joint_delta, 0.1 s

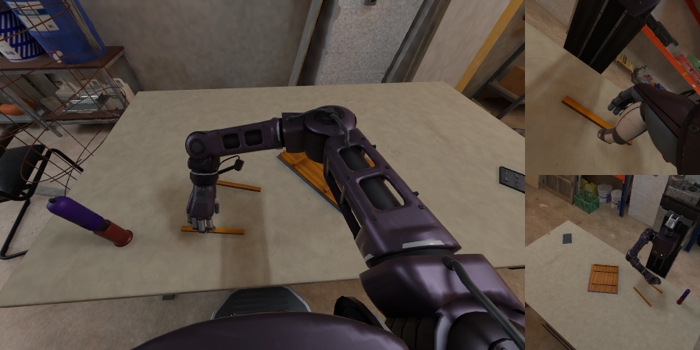R joints 88 3 -103 87 127 -76 -92, 335 109 58, -1 0 -100, -98 21 1, 35, tips 13 15 105, 18 63 106, 3 63 105, -11 64 102, -23 65 91. Torso joints 561. Base. Head -4 53. Camera 126 -6 514, 61 -5 -79, -8 -100 0

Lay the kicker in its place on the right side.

R491464480476501500466501t500499500i500499500m500500500r500500500l500500500 T506 B500500500
